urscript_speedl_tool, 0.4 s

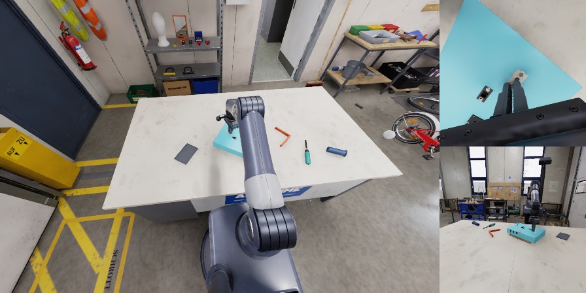R 74 762 683, 0 100 0, -47 0 88, 6. Base. Head -6 54. Camera 843, 0 81 59, 100 0 0

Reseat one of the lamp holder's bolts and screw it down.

speedl(in_tool([0.002, 0.001, 0.000, 0.00, 0.00, 0.29]), a=5)
rq_move(206)
set_base([0.000, 0.000, 0.000])
set_head([0.00, 0.00])
